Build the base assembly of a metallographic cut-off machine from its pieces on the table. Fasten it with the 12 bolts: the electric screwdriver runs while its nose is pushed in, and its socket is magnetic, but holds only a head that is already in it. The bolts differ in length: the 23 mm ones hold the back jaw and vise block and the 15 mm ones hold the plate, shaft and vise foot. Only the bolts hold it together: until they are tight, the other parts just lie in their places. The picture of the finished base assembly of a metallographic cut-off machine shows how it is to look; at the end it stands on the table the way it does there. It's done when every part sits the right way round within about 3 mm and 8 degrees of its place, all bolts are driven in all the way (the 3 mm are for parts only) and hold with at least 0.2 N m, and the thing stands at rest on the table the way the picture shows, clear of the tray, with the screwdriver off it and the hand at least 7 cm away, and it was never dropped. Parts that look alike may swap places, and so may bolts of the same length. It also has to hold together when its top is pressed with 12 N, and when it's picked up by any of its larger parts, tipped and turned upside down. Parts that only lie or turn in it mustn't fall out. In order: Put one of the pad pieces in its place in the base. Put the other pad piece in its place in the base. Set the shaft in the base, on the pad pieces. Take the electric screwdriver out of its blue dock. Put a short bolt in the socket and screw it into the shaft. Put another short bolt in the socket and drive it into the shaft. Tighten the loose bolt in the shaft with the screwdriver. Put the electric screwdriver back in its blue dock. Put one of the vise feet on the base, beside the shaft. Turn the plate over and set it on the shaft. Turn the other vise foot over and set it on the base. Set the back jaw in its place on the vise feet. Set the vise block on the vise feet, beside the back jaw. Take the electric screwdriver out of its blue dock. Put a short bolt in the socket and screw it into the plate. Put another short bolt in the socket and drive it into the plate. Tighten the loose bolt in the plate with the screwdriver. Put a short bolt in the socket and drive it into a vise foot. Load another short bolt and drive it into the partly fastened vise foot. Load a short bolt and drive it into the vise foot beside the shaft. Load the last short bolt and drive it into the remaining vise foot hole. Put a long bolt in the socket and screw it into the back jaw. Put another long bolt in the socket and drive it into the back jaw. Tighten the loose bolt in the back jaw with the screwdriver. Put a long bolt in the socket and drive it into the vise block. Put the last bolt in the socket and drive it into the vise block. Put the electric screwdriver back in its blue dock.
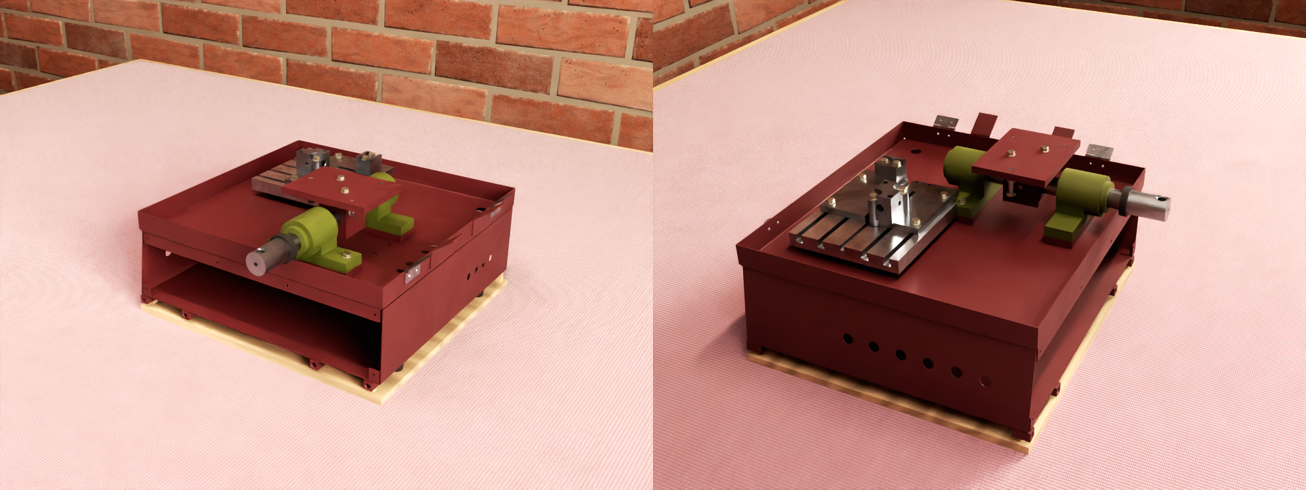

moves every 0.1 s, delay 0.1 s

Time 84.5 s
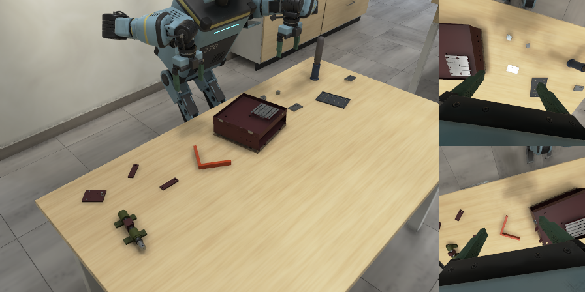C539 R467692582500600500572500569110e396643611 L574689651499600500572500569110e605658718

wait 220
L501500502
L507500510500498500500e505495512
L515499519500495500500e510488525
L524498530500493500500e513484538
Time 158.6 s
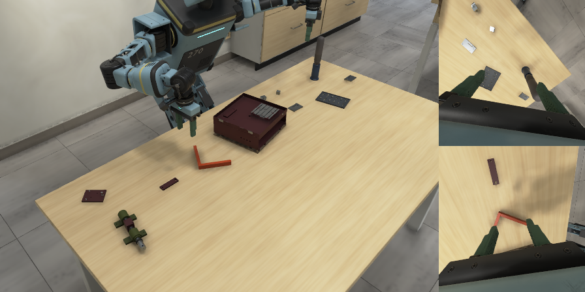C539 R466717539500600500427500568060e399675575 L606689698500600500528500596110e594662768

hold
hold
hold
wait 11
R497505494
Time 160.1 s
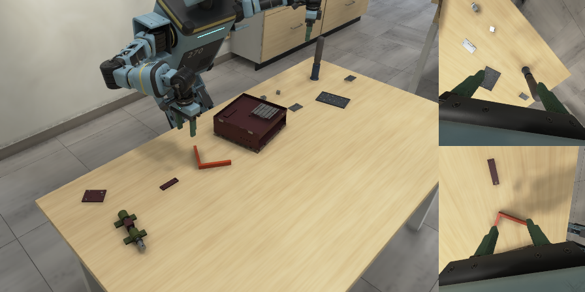C539 R466717539500600500427500568060e399675575 L606689697500600500528500596110e594662768

R493512487500501500500
R488521478500502500500
R483528470500502500500
R480532465500503500500
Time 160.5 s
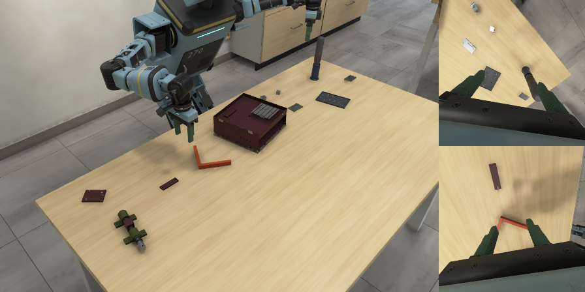C539 R463722534500600500428500569060e399676575 L606689697500600500528500596110e594662768

R480534464499503500500
R481533465499502500500
R482532466499502500500
R486526472499502500500
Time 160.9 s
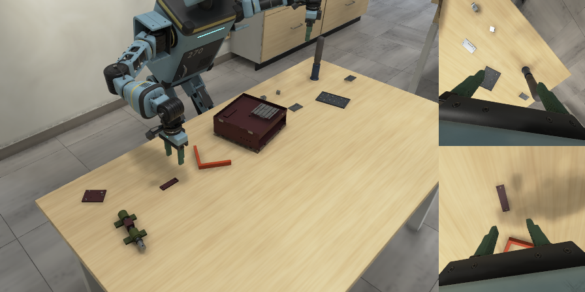C539 R455737518499600500431499572060e402681574 L606689697500600500528500596110e594662768

R490518481499502500500
R495509489
hold
hold
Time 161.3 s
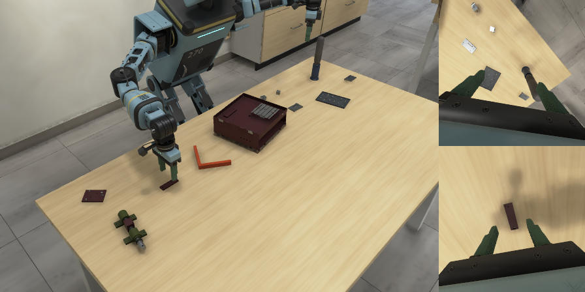C539 R450745509499600500432500574060e407684573 L606689697500600500528500596110e594662768

R500500500500500500500
hold
hold
hold
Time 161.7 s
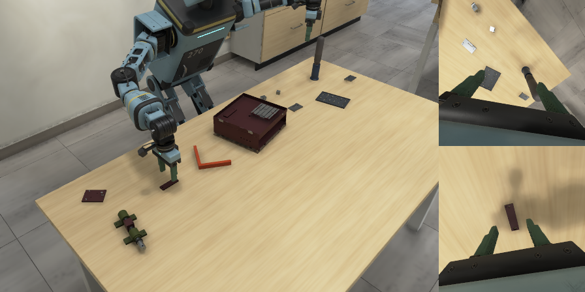C539 R450745509499600499432500574060e407684573 L606689697500600500528500596110e594662768

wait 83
R500505501500500500479
R500514501500499500500
R499520501500499500472e502504500
R498520500
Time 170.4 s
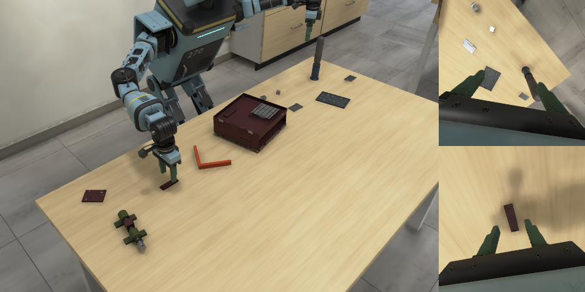C539 R450748510499600500432500573046e407685573 L606689697500600500528500596110e594662768

R498515500
hold
hold
hold
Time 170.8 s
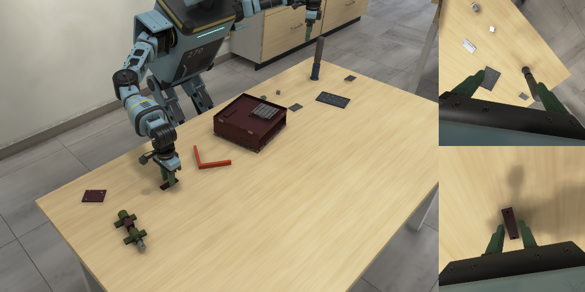C539 R449754510499600500432500573032e408686574 L606689697500600500528500596110e594662768

hold
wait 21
R500501500
R500503500
R500505499
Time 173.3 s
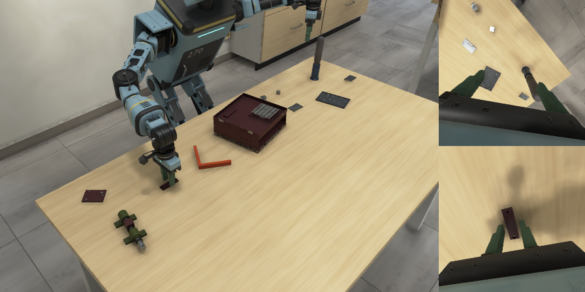C539 R449754510499600499432500573032e408686574 L606689697500600500528500596110e594662768

R500505499
R500505500
hold
R500501500
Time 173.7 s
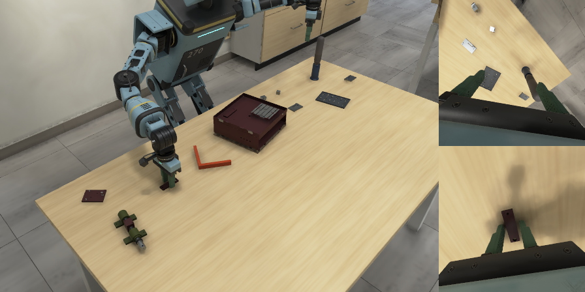C539 R449757509499600500432500573032e409687574 L606689697500600500528500596110e594662768

R500501500500500500468
hold
hold
hold
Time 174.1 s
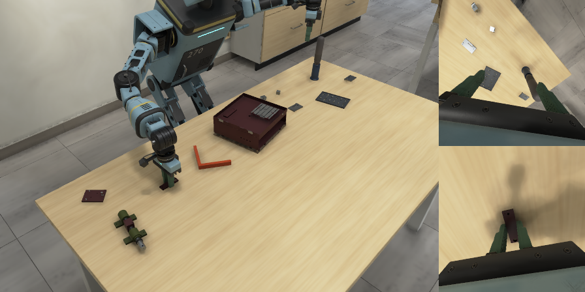C539 R449757509499600500432500573021e409688574 L606689697500600500528500596110e594662768

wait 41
R501493500
R502482500
R507470504500499500500
R512462510
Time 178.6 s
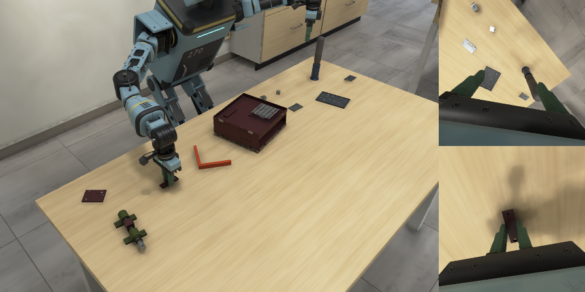C539 R450753509499600499432500573020e408686574 L606689697500600500528500596110e594662768

R518461518500499500500
R524464527500498500500
R528467533501498500500e494487500
R530468534501498500500
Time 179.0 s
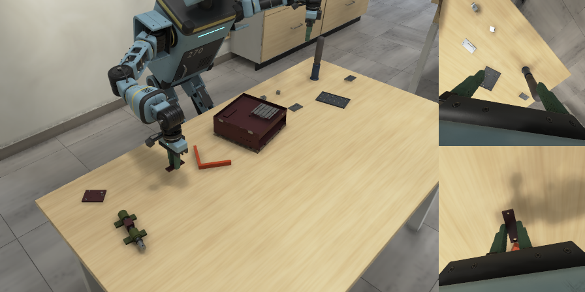C539 R457737517500600499430501572020e404681574 L606689697500600500528500596110e594662768

R531471534501497500500
R532473534500497500500
R534479534500497500500
R536485535501497500500
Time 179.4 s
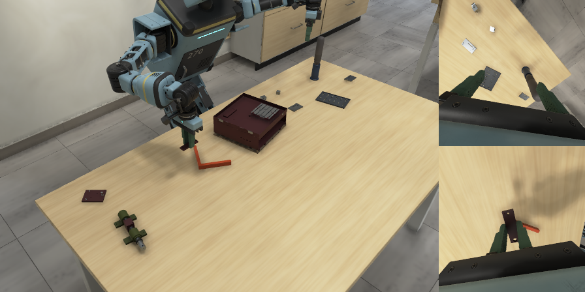C539 R470725532499600499428501569020e405677573 L606689697500600500528500596110e594662768

R537490535501498500500e520496496
R538494536500497500500
R537497538500497500500
R536500539501497500500
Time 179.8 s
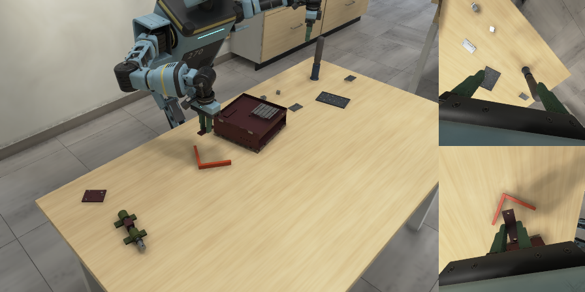C539 R486720547499600499425500566020e414676571 L606689697499600500528500596110e594663768

R537502539501497500500
R538503539500497500500e531500500
R538504540500497499500
R537504540500497499500
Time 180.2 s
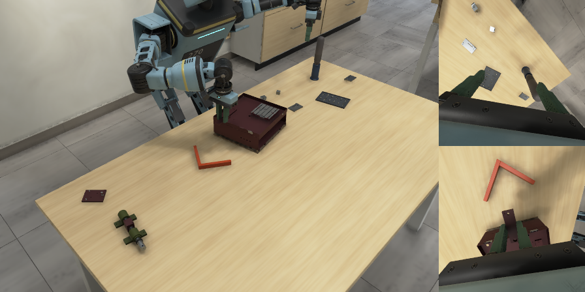C539 R502720564499600499422500563020e427677571 L606689697500600500528500596110e594662768

R536504539500497500500
R537501536500498500500e539499506
R532506531500498500500
R522513522500498500500
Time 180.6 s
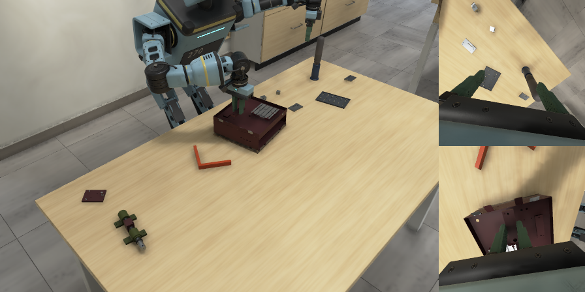C539 R518722581499600499420500559020e443677573 L606689697500600500528500596110e594662768

R512516513
R504515506
R501511502
R500507500
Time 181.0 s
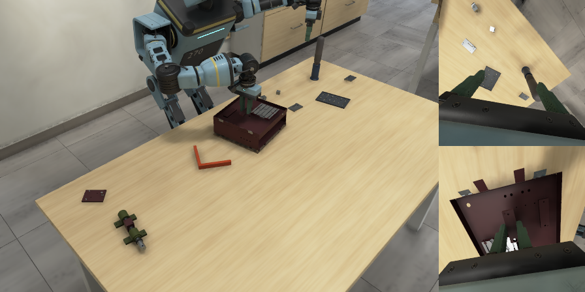C539 R525728588499600499419500558020e450680575 L606689697500600500528500596110e594662768

R500504499
hold
R500501499
hold
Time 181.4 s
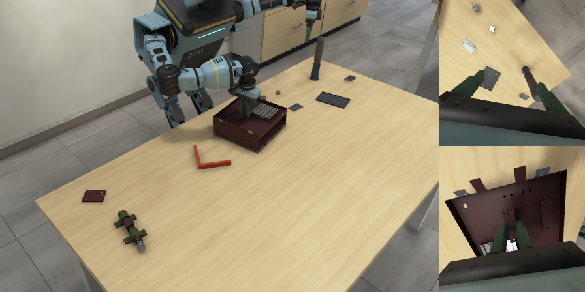C539 R525730588499600499419500558020e449681575 L606689697500600500528500596110e594662768

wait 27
R500501500
R500503500499500498500
R499505500498500496500
R499506500496500495500
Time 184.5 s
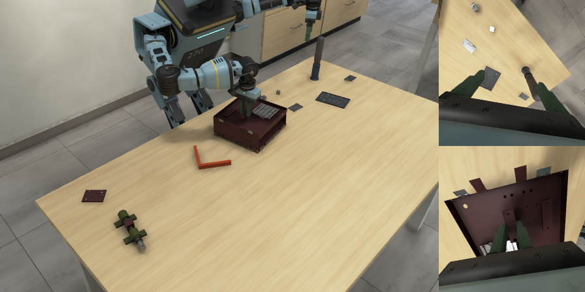C539 R525731588501600499419501558020e449682575 L606689697500600500528500596110e594662768

R499507501495500494500
R500506501494500493500
R501504501495500492500
R501503501496499494500
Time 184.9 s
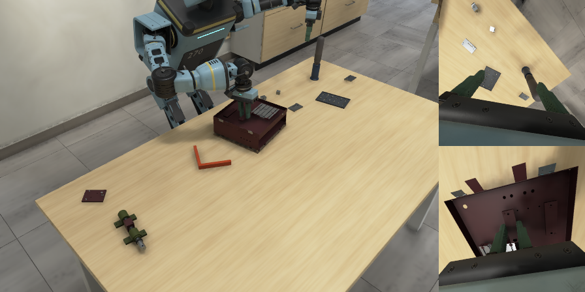C539 R525734588510599491419513558020e445684574 L606689697499600500528500596110e594662768

R500503501497499496500
R501503501499500498500
R501503501
R501502500
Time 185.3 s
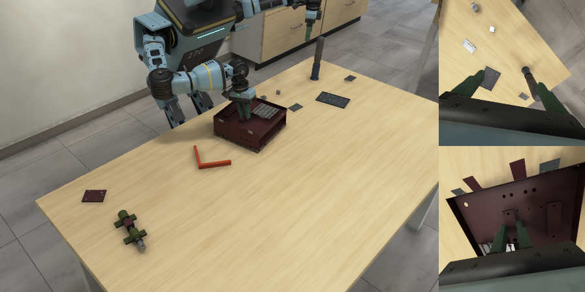C539 R525735588516598487420521556020e442685573 L606689697500600500528500596110e594662768

hold
R501501499
hold
R501501499
hold
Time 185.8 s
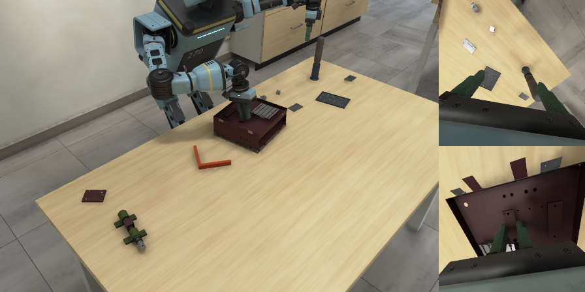C539 R525735588516598488420520556020e442685573 L606689697500600500528500596110e594662768

R501501499
Re501496500
R502500499
R502500499500500501500
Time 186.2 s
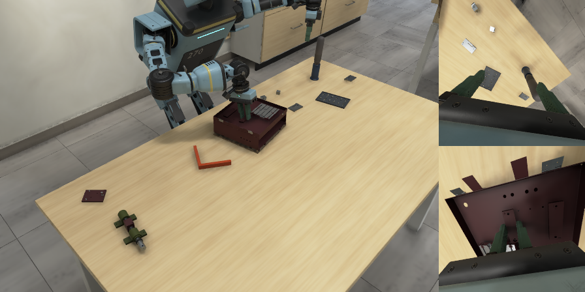C539 R525735588516598488420520556020e443685573 L606689697500600500528500596110e594662768

R502500499503501505500
R502500499506501508500
R501500499508500510500
R501501500507500509500
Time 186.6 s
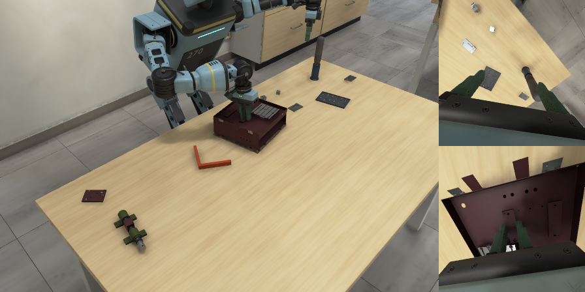C539 R525736588508599493419511557020e446684574 L606689697500600500528500596110e594662768

R500501500504501506500
R500502500
hold
hold
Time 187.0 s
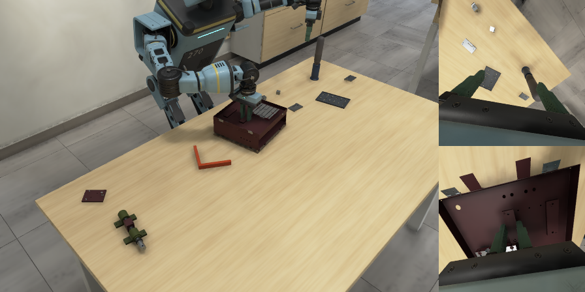C539 R525736588499600500418499558020e450684575 L606689697500600500528500596110e594662768

hold
R500501500
hold
hold
hold
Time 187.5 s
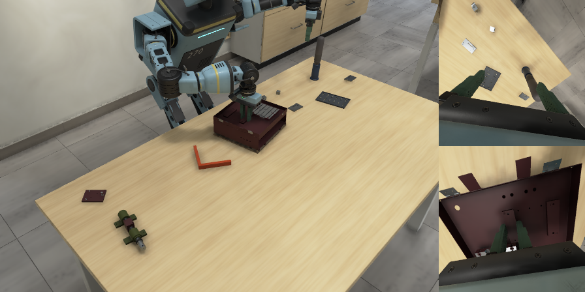C539 R525737588499600500418500558020e450684575 L606689697500600500528500596110e594662768

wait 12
R500501499500500500514
R500501499500500500506
hold
R500500500
hold
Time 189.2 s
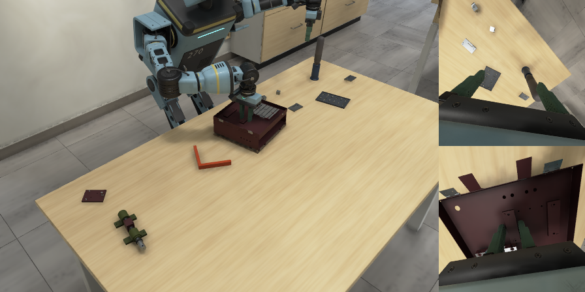C539 R525737588499600500418500558026e450684575 L606689697500600500528500596110e594662768

R500494501
R500487502500500500505
R500480501
R500477500500500500505
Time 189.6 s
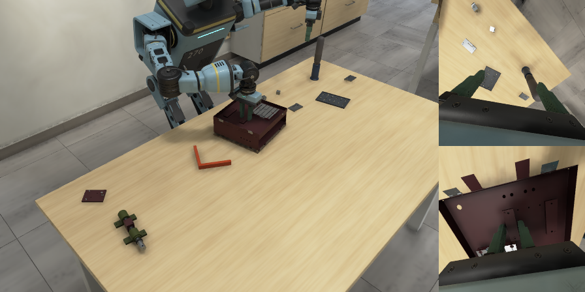C539 R525734588499600500418500558031e450683575 L606689697500600500528500596110e594662768

R500480500
R500487501
R500493500
hold
